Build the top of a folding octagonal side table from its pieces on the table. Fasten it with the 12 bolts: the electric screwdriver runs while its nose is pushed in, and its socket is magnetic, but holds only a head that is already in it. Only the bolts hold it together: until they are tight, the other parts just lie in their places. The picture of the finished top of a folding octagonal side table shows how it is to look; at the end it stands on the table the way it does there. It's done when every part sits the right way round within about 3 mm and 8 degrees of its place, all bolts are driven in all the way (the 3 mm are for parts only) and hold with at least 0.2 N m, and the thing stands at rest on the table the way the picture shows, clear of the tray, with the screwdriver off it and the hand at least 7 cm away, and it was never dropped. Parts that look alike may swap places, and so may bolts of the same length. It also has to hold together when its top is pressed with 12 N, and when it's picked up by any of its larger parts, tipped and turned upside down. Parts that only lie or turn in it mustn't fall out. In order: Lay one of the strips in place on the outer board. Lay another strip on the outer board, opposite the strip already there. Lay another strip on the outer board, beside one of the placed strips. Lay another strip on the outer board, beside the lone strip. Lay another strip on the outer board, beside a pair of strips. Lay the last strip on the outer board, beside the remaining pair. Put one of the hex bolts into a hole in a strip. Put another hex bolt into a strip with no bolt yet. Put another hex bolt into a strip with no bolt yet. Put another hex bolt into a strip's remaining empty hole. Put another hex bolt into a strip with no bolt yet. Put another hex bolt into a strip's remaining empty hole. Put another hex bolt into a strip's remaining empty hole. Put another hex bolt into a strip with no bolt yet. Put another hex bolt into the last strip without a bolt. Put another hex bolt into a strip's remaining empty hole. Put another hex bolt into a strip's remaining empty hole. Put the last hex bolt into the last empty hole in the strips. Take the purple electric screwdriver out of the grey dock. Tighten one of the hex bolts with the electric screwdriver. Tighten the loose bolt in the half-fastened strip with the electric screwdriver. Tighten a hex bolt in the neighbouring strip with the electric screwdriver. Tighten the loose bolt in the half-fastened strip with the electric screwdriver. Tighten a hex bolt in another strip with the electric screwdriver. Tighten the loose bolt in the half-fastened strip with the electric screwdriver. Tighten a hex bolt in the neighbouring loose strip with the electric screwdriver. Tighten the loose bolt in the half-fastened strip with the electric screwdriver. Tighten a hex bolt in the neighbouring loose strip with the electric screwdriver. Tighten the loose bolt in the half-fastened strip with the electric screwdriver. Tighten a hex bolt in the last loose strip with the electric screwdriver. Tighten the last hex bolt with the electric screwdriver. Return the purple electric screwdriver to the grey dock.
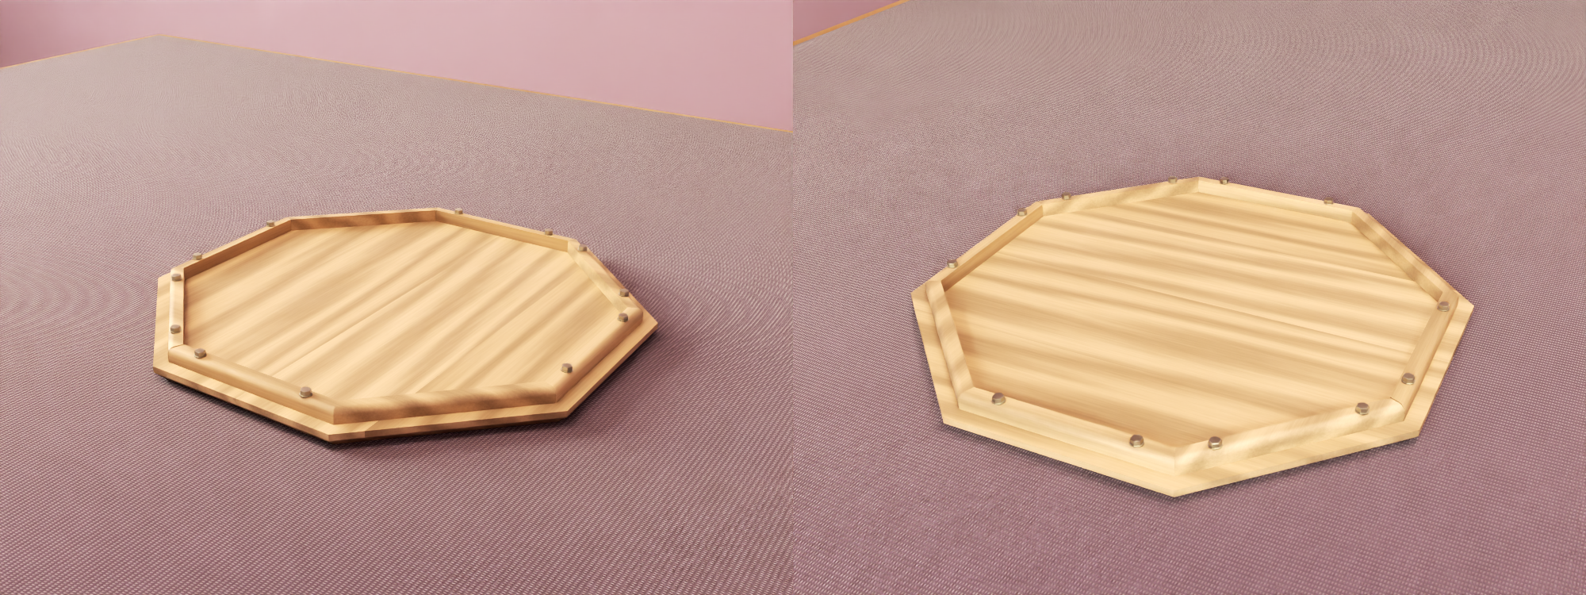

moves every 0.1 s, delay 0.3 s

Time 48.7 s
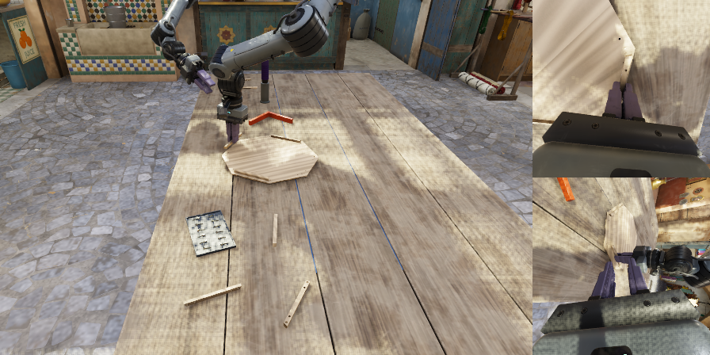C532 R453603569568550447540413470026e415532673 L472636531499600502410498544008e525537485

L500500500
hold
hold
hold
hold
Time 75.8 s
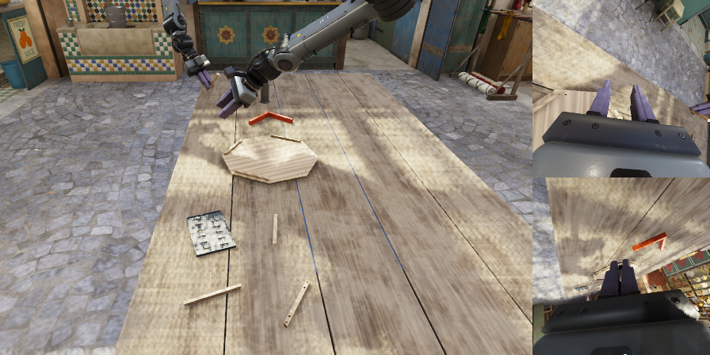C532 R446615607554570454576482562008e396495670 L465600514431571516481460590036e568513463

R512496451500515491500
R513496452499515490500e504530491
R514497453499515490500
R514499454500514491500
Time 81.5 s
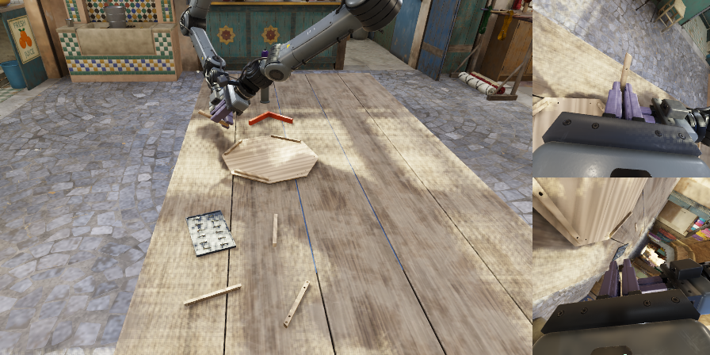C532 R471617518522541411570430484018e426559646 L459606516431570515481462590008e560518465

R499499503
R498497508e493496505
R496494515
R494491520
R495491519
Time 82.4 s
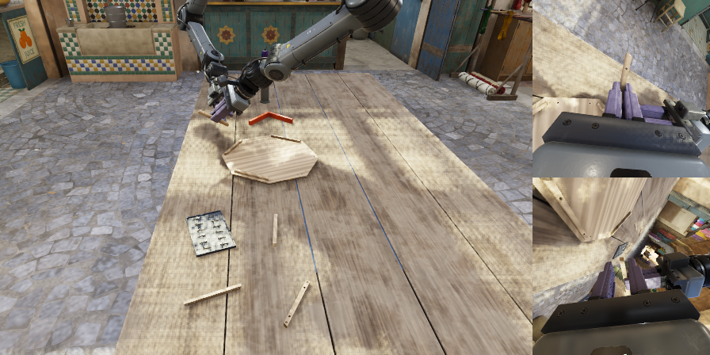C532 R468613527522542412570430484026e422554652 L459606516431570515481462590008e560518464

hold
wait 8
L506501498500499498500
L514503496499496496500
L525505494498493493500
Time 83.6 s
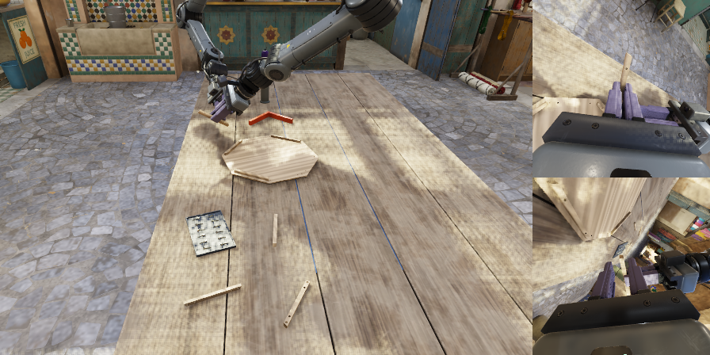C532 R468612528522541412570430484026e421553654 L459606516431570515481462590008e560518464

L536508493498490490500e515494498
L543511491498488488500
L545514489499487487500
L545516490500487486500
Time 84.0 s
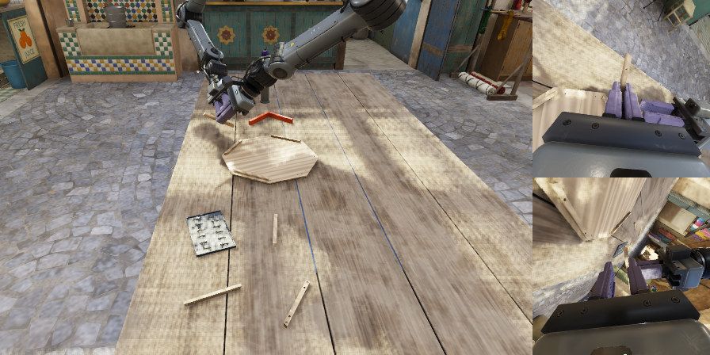C532 R468612528522541412570430484026e421553654 L466608514435575510474464590008e564517464

L545517491500488486500
L546518491501487486500e510498501
L547518491502487486500
L546518491502487486500
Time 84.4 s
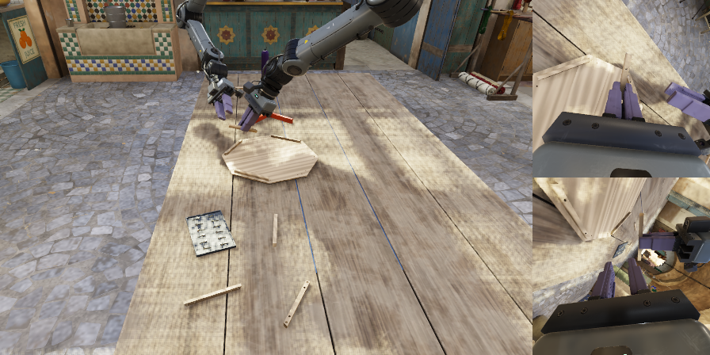C532 R468612528522541412570430484026e421553654 L485614510450586498451473583008e572516464

L546519492503487486500
L547520493504487487500
L548520493505487487500
L546521493506488488500e516504506
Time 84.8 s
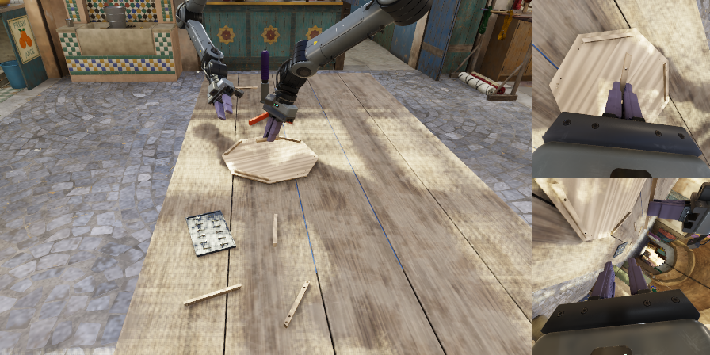C532 R468612528522541412570430484026e421553654 L505622505470595492431484570008e577515465

L542520493506488489500
L532516496505491491500
L520511497503495494500
L510506499501497497500
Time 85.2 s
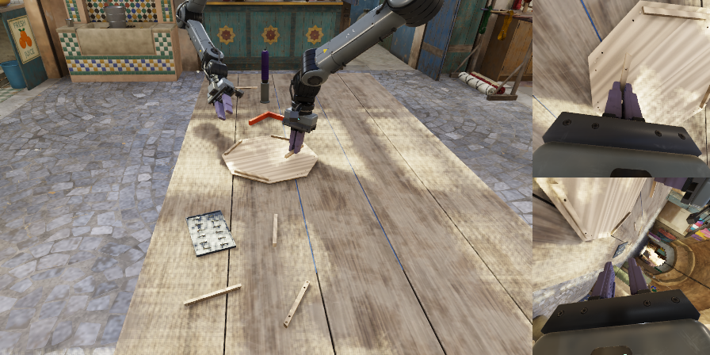C532 R468612528522541412570430484026e421553654 L526631502490599496416494554008e584516467

L504503500
L501501500
hold
hold
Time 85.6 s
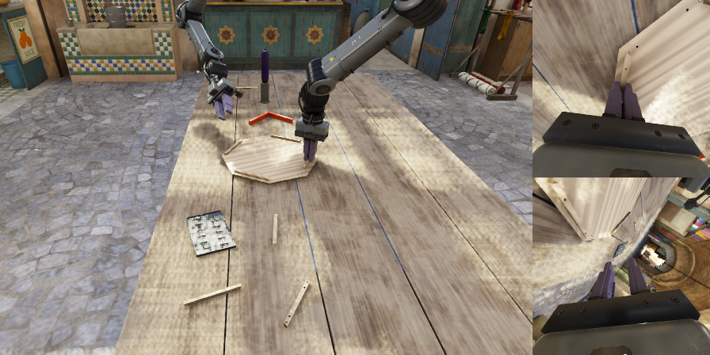C532 R468612528522541412570430484026e421553654 L536636501499600500411499545008e587517468

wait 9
L501501500
L502502500
L502504501
L502505502
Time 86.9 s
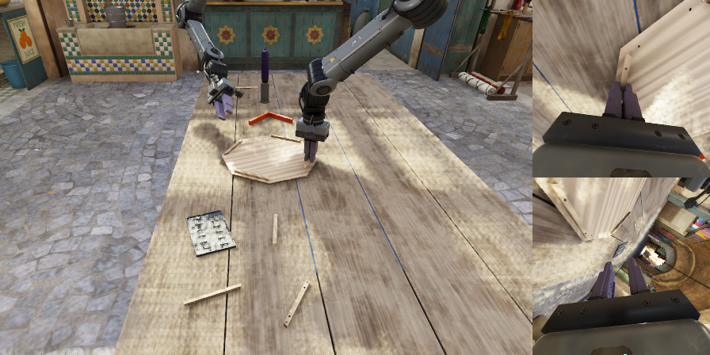C532 R468612528522541412570430484026e421553654 L536637501499600500411500545008e587517468

L501505501
L500505500
L500504500
L499503501
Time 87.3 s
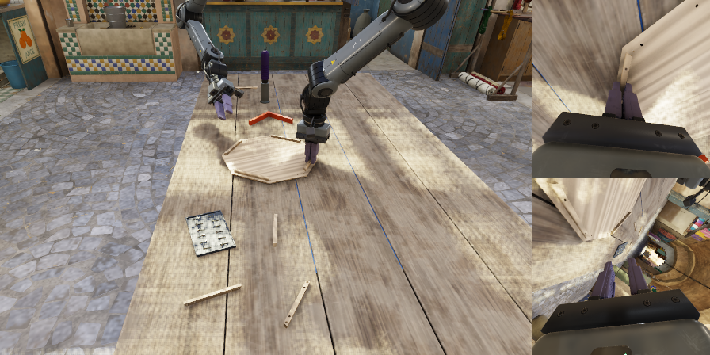C532 R468612528522541412570430484026e421553654 L537639501500600500411500545008e587518469

L499502501
L498502501
L498502500
L499502500
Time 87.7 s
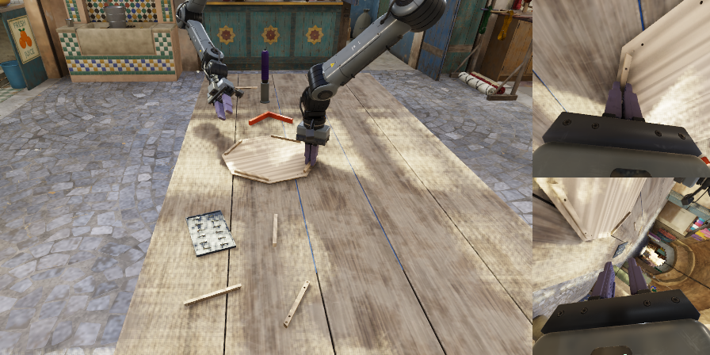C532 R468612528522541412570430484026e421553654 L537640501500600500411500545008e586519469

L500503500
L500503500
L500504500
L500505500
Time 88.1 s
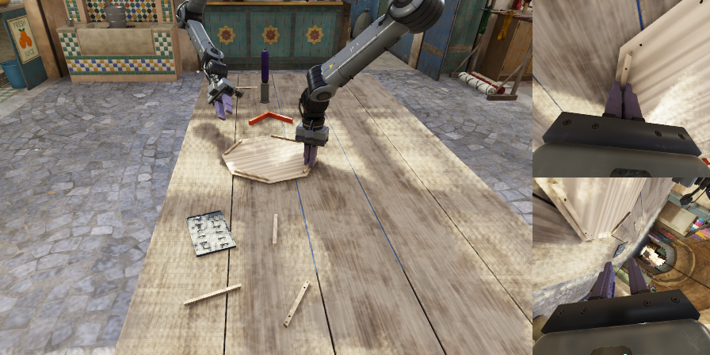C532 R468612528522541412570430484026e421553654 L536641501499600500411500545008e585520469

L500500500
hold
hold
hold
hold
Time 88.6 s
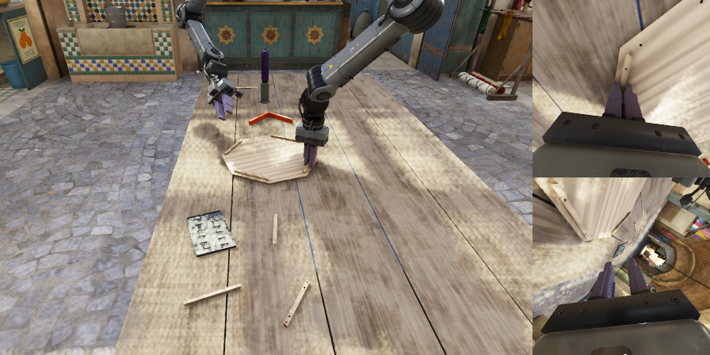C532 R468612528522541412570430484026e421553654 L536641501499600500411500545008e585520469

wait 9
L500500500500500500518
hold
hold
hold
hold
hold
hold
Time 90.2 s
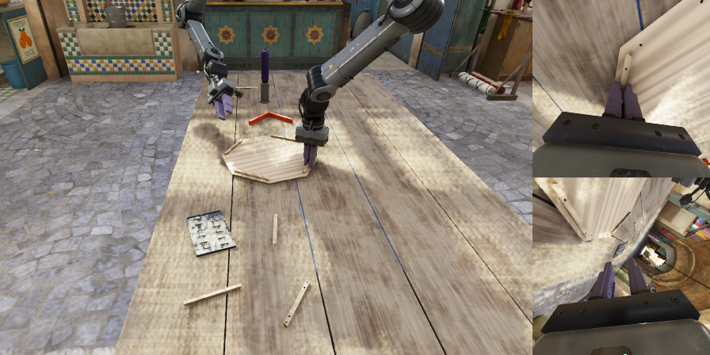C532 R468612528522541412570430484026e421553654 L536641501500600500411500545014e585520469

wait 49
R500500504500499501503 L500498500
R500500511500497502500 L500494500
R501501523501493504500 L499488498
R502502536502490507500 L498482495
R503503544502487509503 L495478487
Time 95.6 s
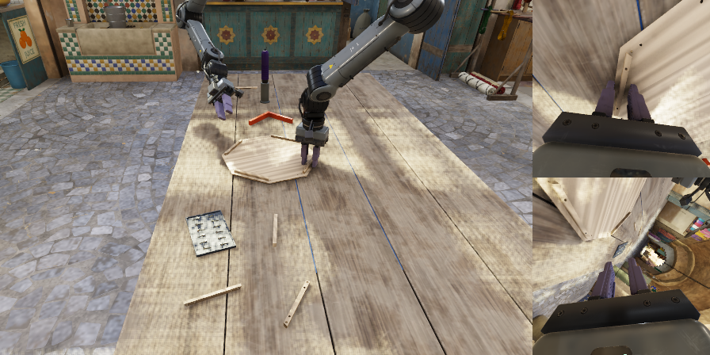C532 R468612529522541412570430485026e421552654 L536641501500600500411500545026e585520469

R504503548502486510494 L493475478
R504503548501485510500 L490473468
R504504548501485510500 L489473463501500500500
R502505549502485510504 L487474462
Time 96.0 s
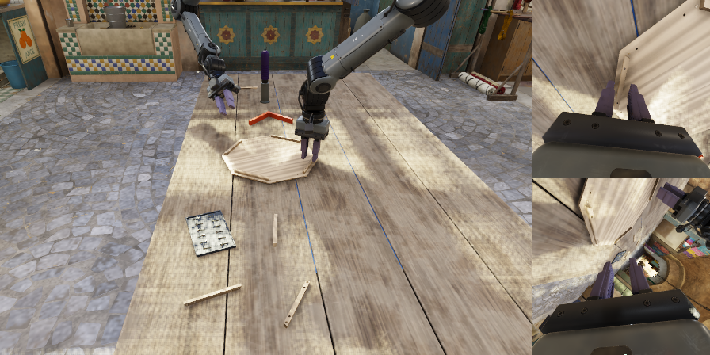C532 R469613543530546416578438494029e414543661 L535634498499600500411499545026e588516468

R502505549502485510500 L488476464e496483494
R500505549502486510500 L491481472500500499500
R501506549502486510500 L495487481
R502507550502485510500 L498492490
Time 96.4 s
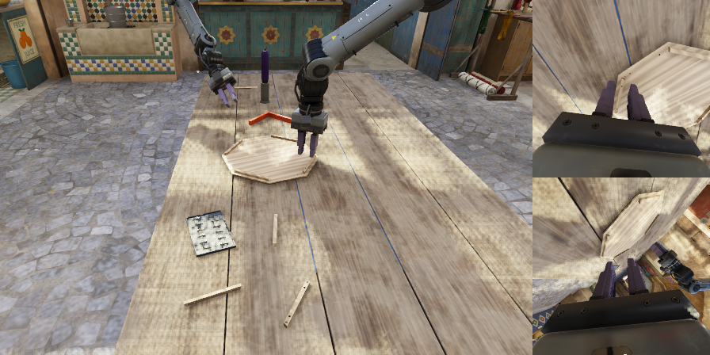C532 R471615565540554426586451512023e407530667 L530621483499600501411499545026e590507466

R503507551502485510500 L500496496
R502506551502486510500 L500498499
R502506552502486510500
R501507551502485510500 L500500500
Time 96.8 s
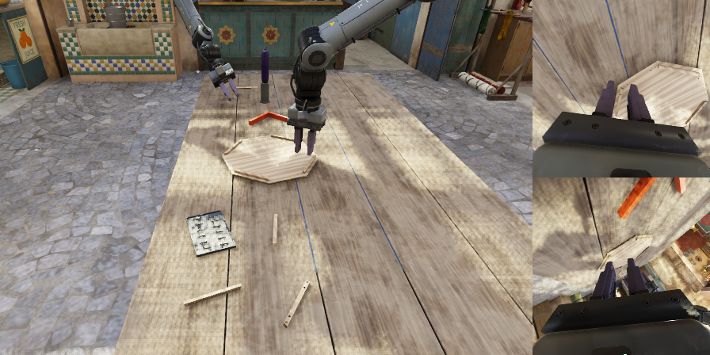C532 R471618588547563438588465530023e403517671 L528615474500600501411499545026e589503465

R500507550502485510500
R500507550502485510500
R501507551502486510500
R501507552502486510500
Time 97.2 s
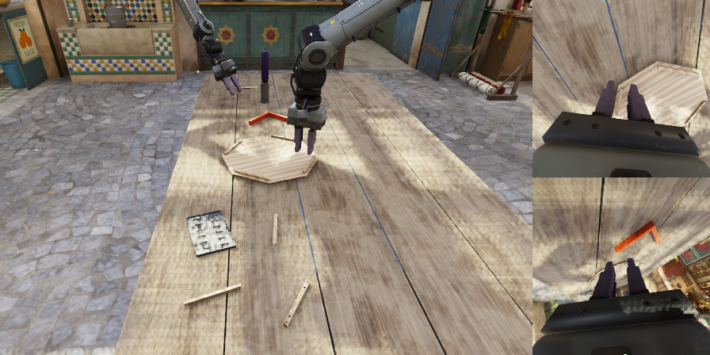C532 R472621611549572450584477549023e401508673 L528614474500600501411499545026e590503465

R500507552502485511500
R500506551503485511500
R500506551503486510500
R500506550502486510500
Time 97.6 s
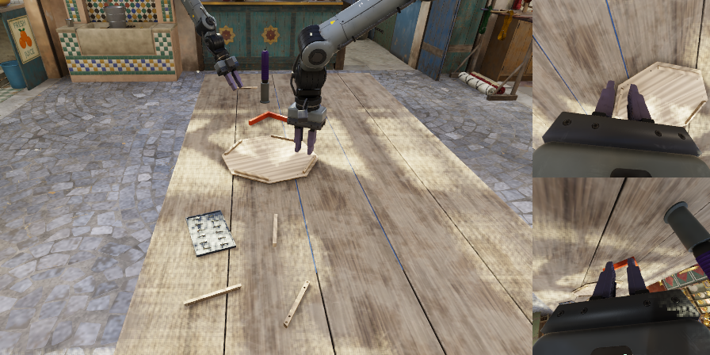C532 R473624634547580463573488567023e400502674 L528614474500600501411499545026e590503465

R500507550502485510500
R500508549502485510500
R499508549502486510500
R500507550502486510500
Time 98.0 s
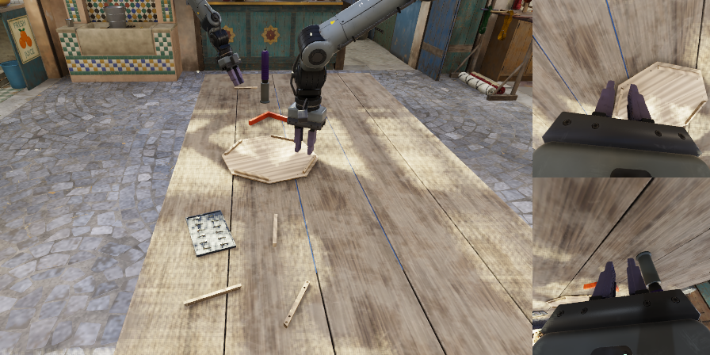C532 R472627658540589476558496582023e401501675 L528614473500600501411499545026e590503465

R500507550502486511500
R500508550502486511500
R500508551502485510500
R499508550502485510500
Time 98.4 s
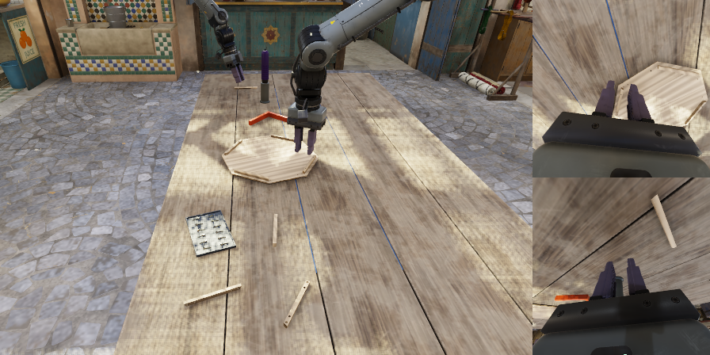C532 R472630680530594487538501593023e404504678 L528614473500600501411499545026e590503465

R499508550502486511500
R499509548502486511500
R499509546502486510500
R498507536502489508500
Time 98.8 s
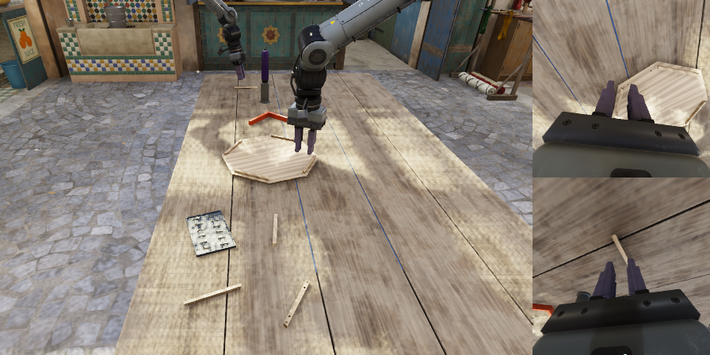C532 R471634703517598495515503599023e412510683 L528614474500600501411499545026e590503465

R499504524502493506500
R499502513501496503500
R499502506
R500501503500500501500
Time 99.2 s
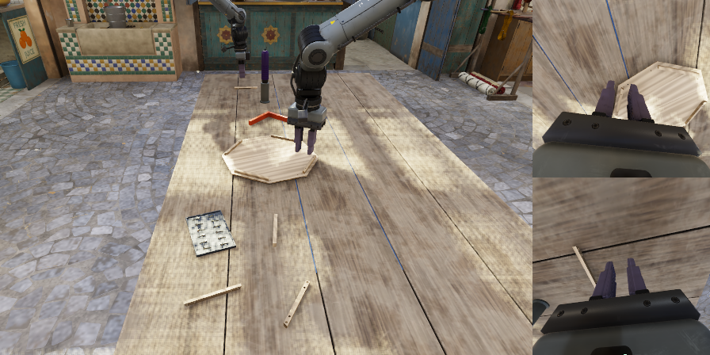C532 R471637723503600499495501600023e424518689 L528614474500600501411499545026e590503465

R500500501
hold
hold
hold
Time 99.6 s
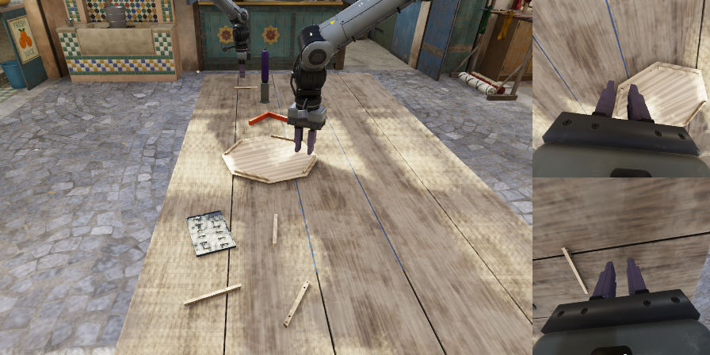C532 R470638727500600500491500600023e427519690 L528614473500600501411499545026e590503465

hold
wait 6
R500500498500500500508
R498501491
R495502482
